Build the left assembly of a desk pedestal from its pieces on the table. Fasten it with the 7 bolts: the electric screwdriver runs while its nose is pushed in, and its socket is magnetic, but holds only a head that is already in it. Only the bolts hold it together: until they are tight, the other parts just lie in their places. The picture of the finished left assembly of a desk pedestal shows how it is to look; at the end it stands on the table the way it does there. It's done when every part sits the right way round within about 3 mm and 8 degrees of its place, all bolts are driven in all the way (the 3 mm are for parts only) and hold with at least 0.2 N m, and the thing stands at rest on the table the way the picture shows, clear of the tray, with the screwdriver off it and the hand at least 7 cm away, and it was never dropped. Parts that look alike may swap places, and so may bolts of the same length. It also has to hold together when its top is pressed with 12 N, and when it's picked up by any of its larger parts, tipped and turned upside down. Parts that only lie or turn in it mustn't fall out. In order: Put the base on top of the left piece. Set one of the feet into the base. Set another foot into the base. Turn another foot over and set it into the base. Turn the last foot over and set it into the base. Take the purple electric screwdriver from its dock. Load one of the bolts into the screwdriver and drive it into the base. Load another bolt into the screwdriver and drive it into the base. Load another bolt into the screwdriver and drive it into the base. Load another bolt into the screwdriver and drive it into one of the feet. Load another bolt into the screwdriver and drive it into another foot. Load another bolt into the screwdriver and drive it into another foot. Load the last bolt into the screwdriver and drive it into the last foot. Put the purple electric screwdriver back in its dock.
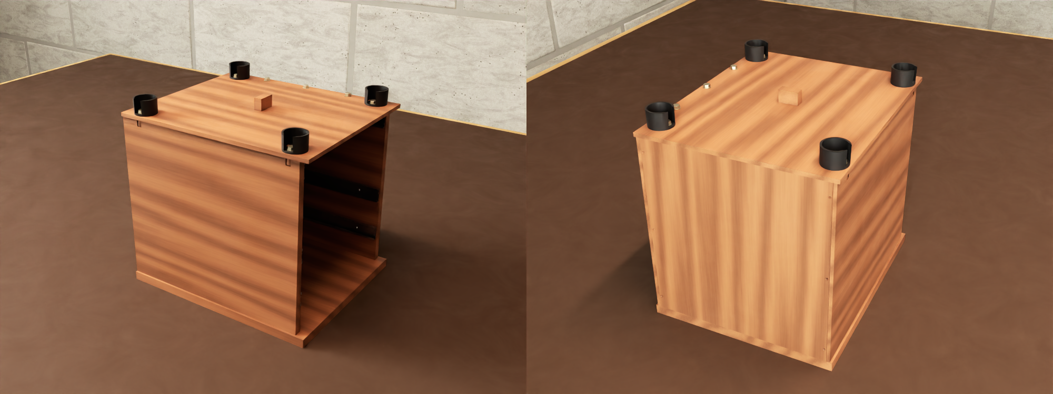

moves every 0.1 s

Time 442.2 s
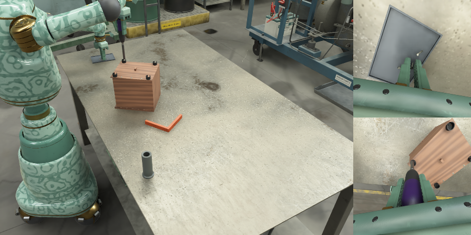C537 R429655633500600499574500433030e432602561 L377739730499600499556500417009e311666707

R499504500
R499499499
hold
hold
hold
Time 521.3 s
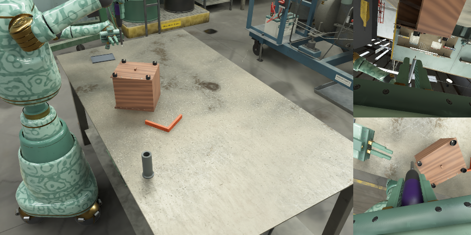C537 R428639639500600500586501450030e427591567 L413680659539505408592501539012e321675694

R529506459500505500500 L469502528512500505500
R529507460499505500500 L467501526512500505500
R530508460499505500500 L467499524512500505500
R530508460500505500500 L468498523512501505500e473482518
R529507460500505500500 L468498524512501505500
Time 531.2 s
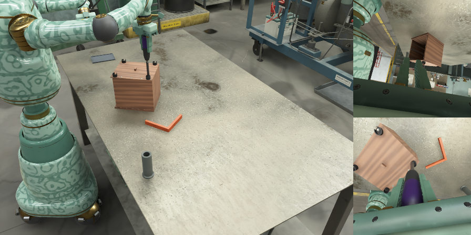C537 R463659589501600500574499433030e435606522 L375679690532556424592501539012e287649715

hold
hold
hold
hold
hold
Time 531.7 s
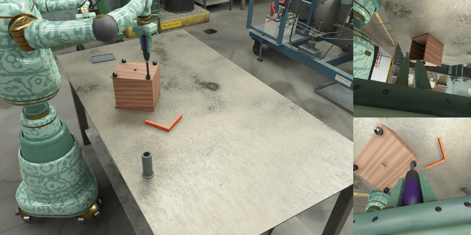C537 R463659589501600500574499433030e435606522 L375679690532556424592501539012e287649715

hold
R500504500
hold
hold
R501504499
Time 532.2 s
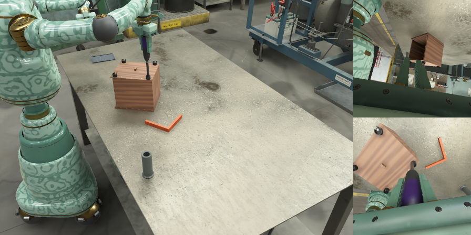C537 R463659589502600500574499433030e435606522 L375679690532556424592501539012e287649715

hold
hold
hold
hold
hold
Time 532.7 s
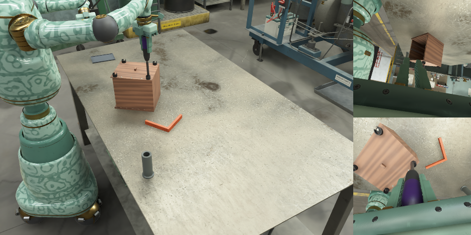C537 R463659589501600500574499433030e435606522 L375679690532556424592501539012e287649715

hold
hold
R501504499
hold
hold
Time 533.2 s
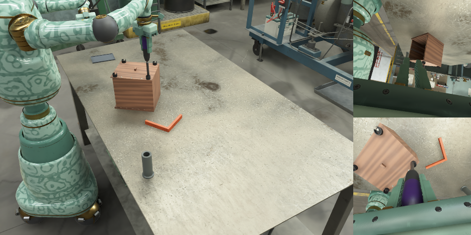C537 R463659589501600500574499433030e435606522 L375679690532556424592501539012e287649715

R500504500
hold
hold
hold
hold
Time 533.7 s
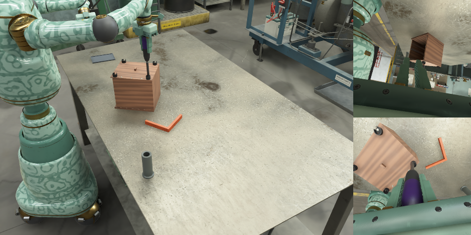C537 R463659589501600500574499433030e435606522 L375679690532556424592501539012e287649715

R500499499
R500473499
R499449499
R498454500
R498479500
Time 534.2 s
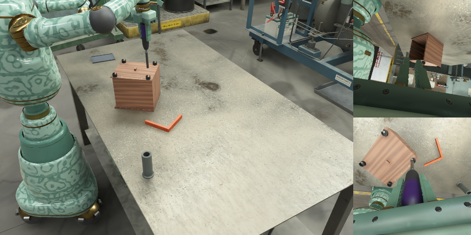C537 R462645589502600500574499433030e433599523 L375679690532556424592501539012e287649715

hold
hold
hold
hold
hold
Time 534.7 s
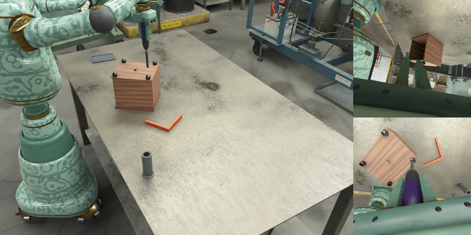C537 R463644589502600500574499433030e433598523 L375680690532556424592501539012e287649715

hold
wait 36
R499500493
R500502484
R501504471
R502507459
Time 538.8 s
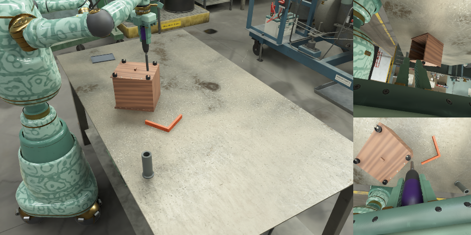C537 R463646581502600500574499433030e432600517 L375680690532556424592501539012e287649715

R502508450
R502509446
R502509446
R503510447
R503510447
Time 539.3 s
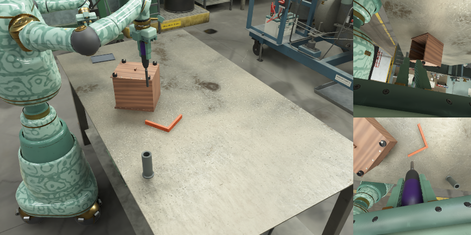C537 R465652553502600501574499433030e424606496 L375680690532556424592501539012e287649715

R503509446500501501500
R503508446
R504508446
R503510446
R503511447
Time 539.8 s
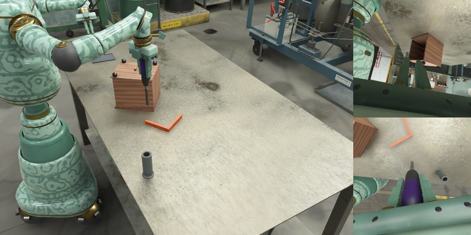C537 R467657525501600501574500433030e412613481 L375680690532556424592501539012e287649715

R502510447
R502509447
R500509446
R499509446
R500509446
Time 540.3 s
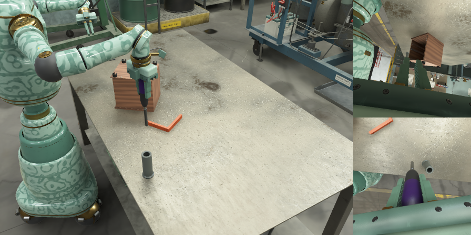C537 R467663498501600501574500433030e401617472 L375679690532556424592501539012e287649715

R501508447
R502509449
R503510453500500500500
R502513465
R501517483
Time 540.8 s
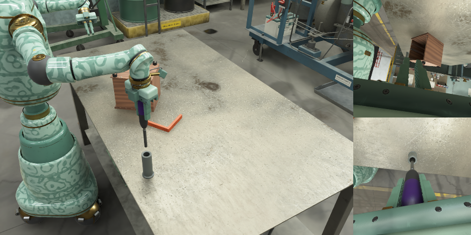C537 R468669475500600502574501433030e396618469 L375679689532556424592501539012e287649715

R500513497
R499506501
hold
hold
R500498501
hold
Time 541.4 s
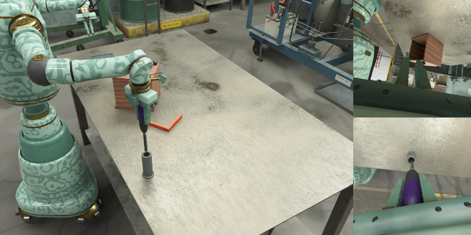C537 R468672475501600501574500433030e396618469 L375679690532556424592501539012e287649715

hold
hold
R500503501
R499510502
R499519503
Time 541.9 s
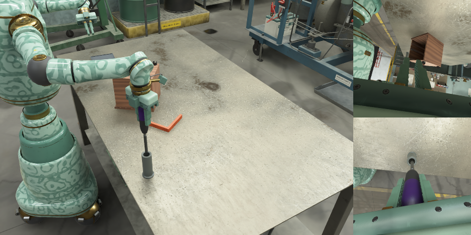C537 R468675475501600501574500433030e396618469 L375680690532556424592501539012e287649715

R499526502
R499530501
R499531499
R500532500
R500533500
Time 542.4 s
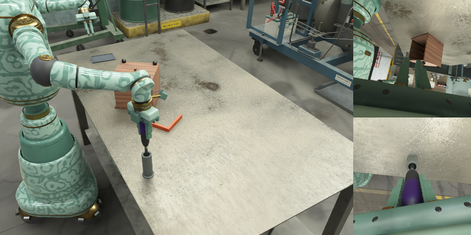C537 R469692476500600501574500433030e398619470 L375679690532556424592501539012e287649715

R500529500
R500522500
R499516500
R499512500
R499507499
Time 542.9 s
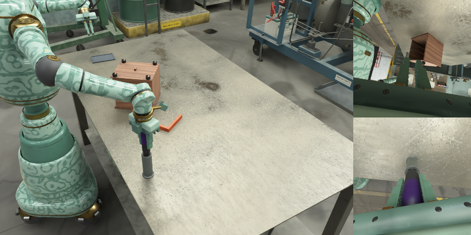C537 R468702476500600501574500433030e401620472 L375680690532556424592501539012e287649715

hold
R500499500
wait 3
R499500500500500500526
hold
hold
